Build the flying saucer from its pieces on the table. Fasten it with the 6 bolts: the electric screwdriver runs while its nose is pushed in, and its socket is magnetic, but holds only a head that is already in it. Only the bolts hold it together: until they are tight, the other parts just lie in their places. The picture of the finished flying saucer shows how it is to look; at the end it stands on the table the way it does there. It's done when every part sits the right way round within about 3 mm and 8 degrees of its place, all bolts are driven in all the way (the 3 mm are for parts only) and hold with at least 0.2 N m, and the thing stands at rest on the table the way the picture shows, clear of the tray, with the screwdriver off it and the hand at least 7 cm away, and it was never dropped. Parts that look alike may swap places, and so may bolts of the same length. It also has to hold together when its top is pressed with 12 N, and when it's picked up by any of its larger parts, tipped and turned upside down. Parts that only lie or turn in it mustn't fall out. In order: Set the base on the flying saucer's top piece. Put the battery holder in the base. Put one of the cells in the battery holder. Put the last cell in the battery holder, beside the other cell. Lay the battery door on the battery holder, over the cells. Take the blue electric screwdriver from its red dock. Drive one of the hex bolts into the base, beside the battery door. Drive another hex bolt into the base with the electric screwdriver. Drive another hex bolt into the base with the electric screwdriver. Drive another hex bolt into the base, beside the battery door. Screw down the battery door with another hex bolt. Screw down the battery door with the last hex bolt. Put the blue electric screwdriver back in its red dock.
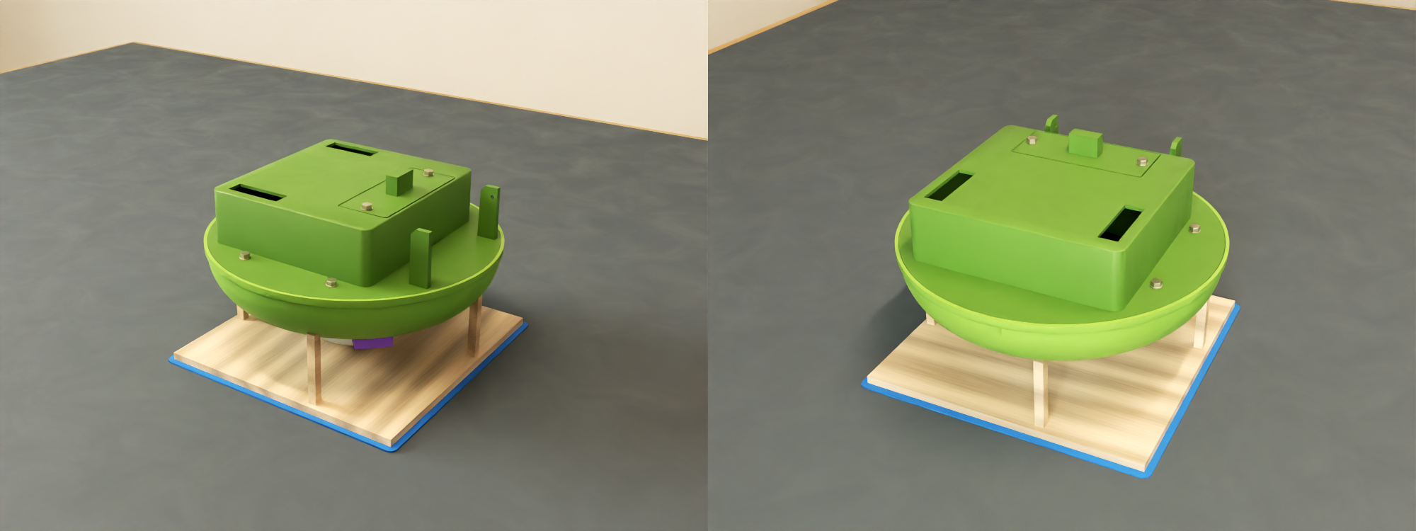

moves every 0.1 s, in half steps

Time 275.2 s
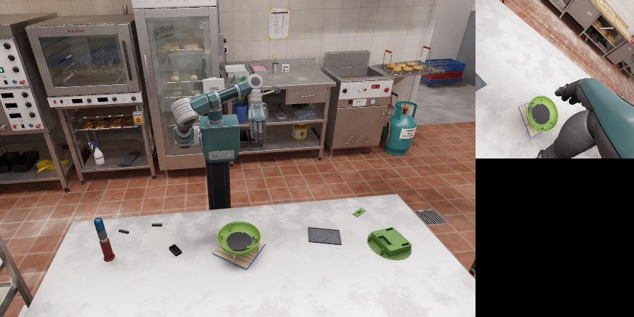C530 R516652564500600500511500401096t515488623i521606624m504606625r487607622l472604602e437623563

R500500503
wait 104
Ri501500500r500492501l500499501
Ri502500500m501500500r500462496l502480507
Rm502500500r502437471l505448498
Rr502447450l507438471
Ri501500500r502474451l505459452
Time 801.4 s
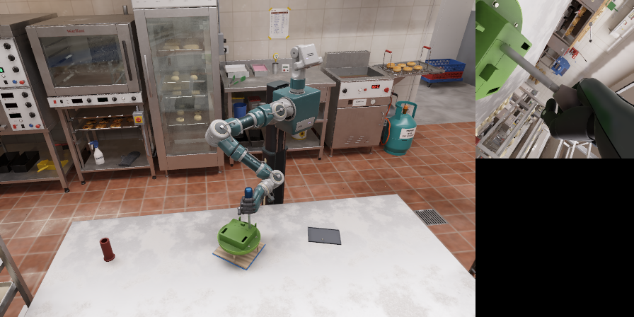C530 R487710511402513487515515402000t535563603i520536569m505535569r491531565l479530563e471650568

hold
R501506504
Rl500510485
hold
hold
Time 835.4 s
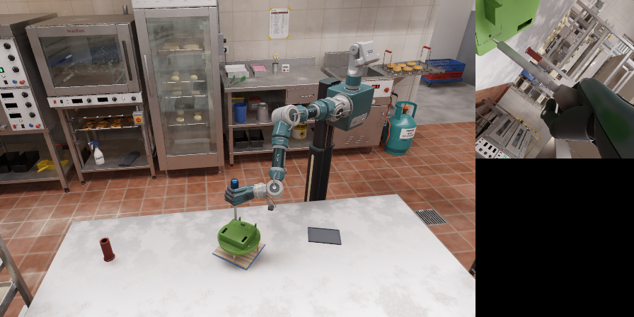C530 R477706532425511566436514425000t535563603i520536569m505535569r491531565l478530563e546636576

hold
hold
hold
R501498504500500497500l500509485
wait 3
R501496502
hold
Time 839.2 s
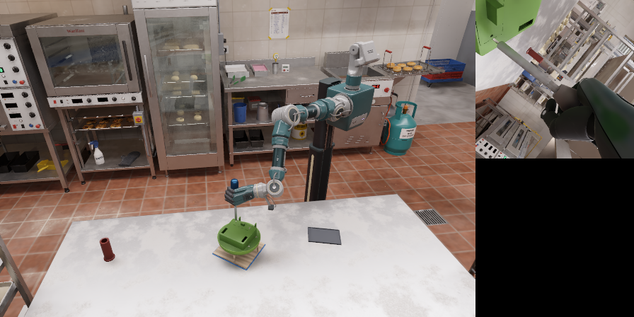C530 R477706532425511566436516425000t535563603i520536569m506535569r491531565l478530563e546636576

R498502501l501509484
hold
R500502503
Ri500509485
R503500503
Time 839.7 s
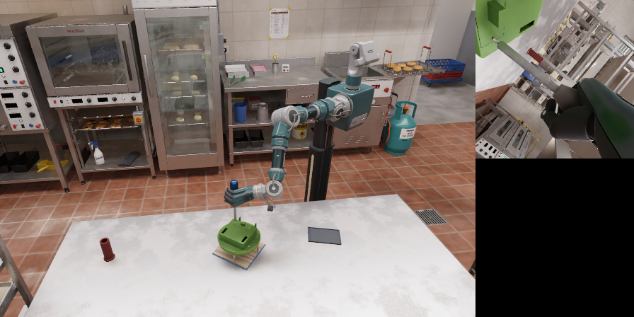C530 R477707532425511566436515425000t535563603i520536569m506535569r491531565l479530562e546637576

R503502503
hold
R503504503
Rl500510485
Rr498513490
Ri501509485
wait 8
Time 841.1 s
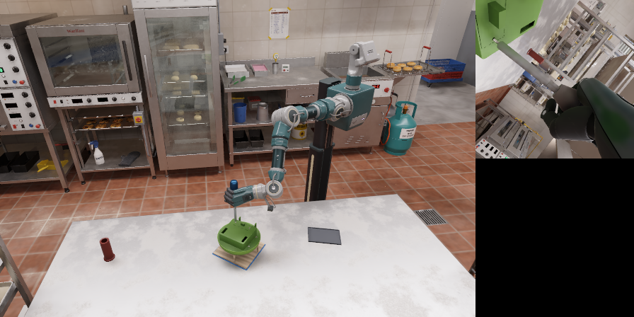C530 R477707532425512565436515425000t535563603i520536569m506535569r491531565l479530563e546637576

R504498502
R505496503
R504498505
R499496506
R498494504l500510486
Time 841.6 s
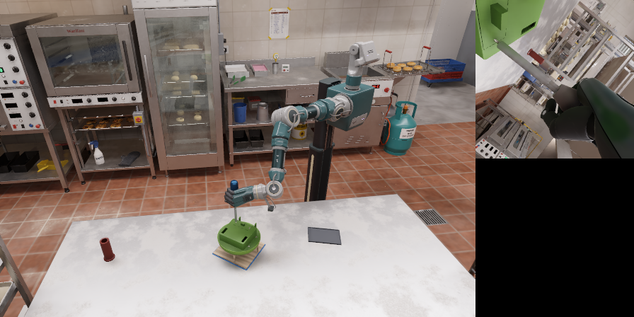C530 R477707532425512565436516425000t535563603i520536569m506535569r491531565l479530563e546637576

R498494501m499512491
R502496499
R504498499r499513489
R505498503
R507498505l500509485
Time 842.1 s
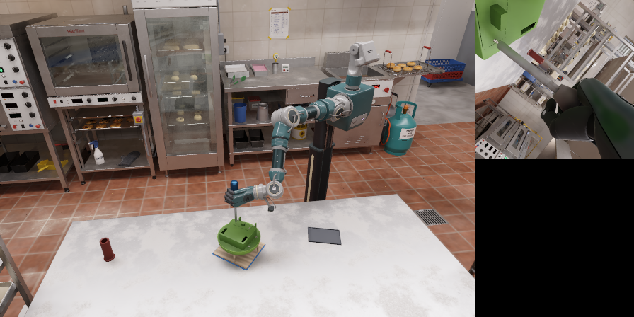C530 R477707532425511565436516425000t535563603i520536569m505535569r491531565l479530563e546637576

R504496507
hold
R499498506m500512490
R498498504
R497498503
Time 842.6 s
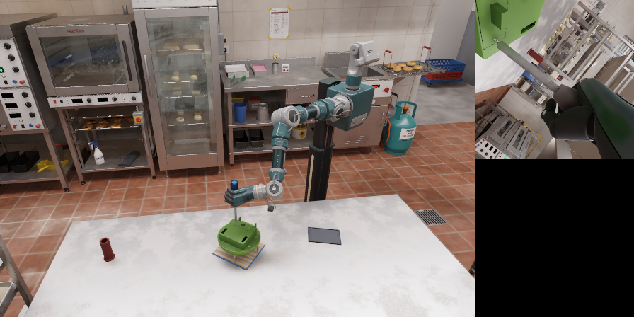C530 R477707532425512566436515425000t535563603i520536569m505535569r491531565l478530563e546637576

R498498501
R502498499
R504498499
R504496502
R504498505r498513489
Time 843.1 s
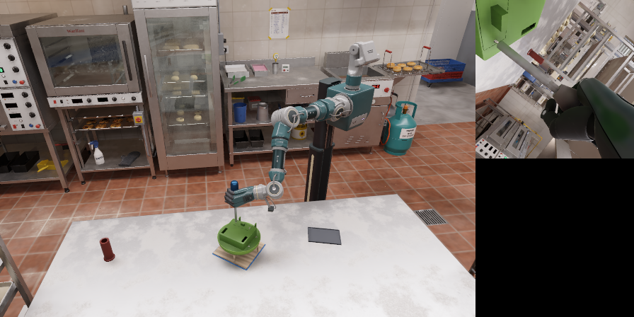C530 R477707532425511565436516425000t535563603i520536569m505535569r491531565l478530563e546638576

R504498507
R502498509
R498496507
R497498505
R497498503
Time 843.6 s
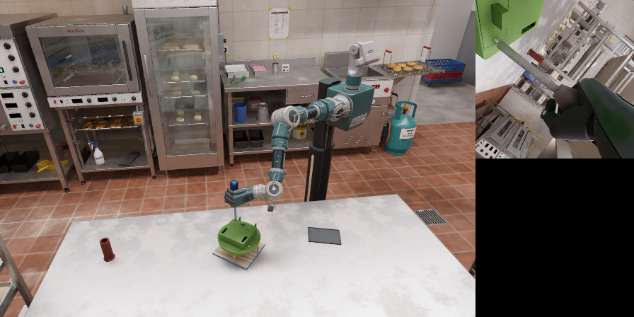C530 R477708532425512565436515425000t535563603i520536569m505535569r491531565l478530563e546637576

R498498501
R501498502
hold
R503498503
hold
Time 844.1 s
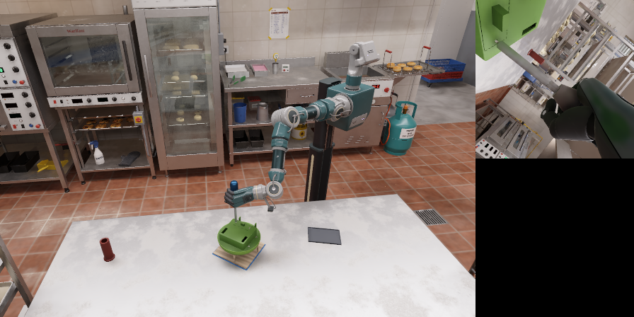C530 R477708532425512565436516425000t535563603i520536569m505535569r491531565l478530563e546638576

hold
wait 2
R503500503
R503504503
R503508503
R501512504
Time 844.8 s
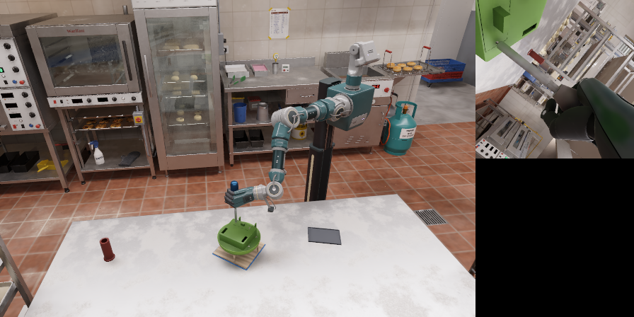C530 R477708532425512566436515425000t535563603i520536569m505535569r491531565l478530563e545638576

hold
hold
R501508504
Rr499513490
hold
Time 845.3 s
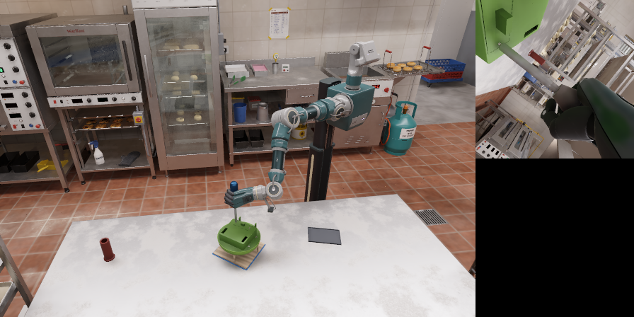C530 R477709532425513565436515424000t535563603i520536569m505535569r491531565l478530563e545639576

hold
R503508503
hold
hold
Ri501509486
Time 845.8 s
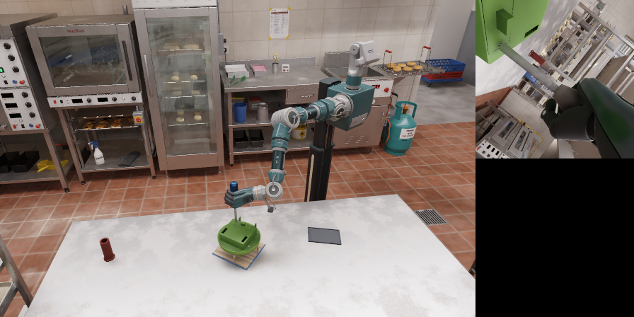C530 R477710532425513565436515424000t535563603i520536569m505535569r491531565l478530563e545639576

R503508503
hold
Rr499513489
R501508504
hold
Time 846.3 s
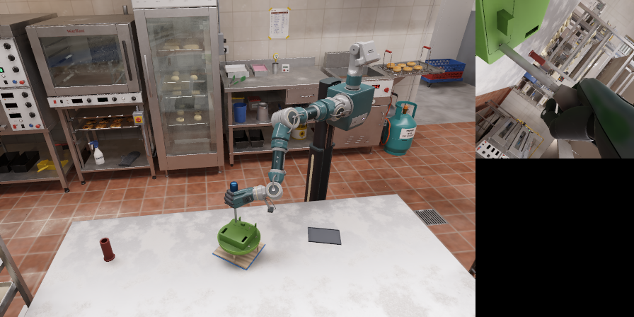C530 R477710532425513565436515424000t535563603i520536569m505535569r491531565l478530563e545639576

R503508503
hold
hold
R503508503
hold
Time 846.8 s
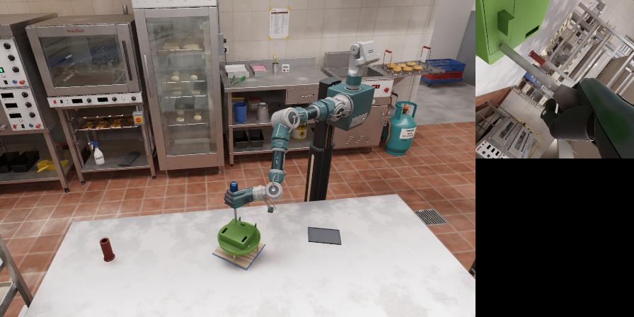C530 R477710532425513565436515424000t535563603i520536569m505535569r491531565l478530563e545639576

hold
hold
R503508503l501509484
hold
hold
